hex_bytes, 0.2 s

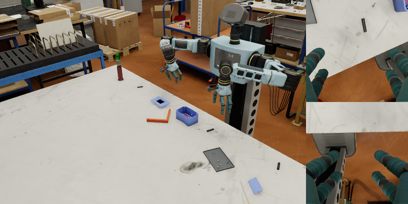R 103 788 1634, 21 97 15, -59 0 80, 50, tips 19 -33 131, 19 33 131, -19 32 131, -19 -33 131. L 318 752 1197, -2 100 2, -17 -3 99, 93, tips 19 54 132, 19 -55 131, -19 -55 132, -19 55 131. Base. Camera 929, -3 51 86, 100 6 0

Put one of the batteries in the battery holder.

8008008008008008008DC80080080080080080080080080080080080085A7D493C736868B9257080079D7E58008667ED80085F7F380079B7ED800800800
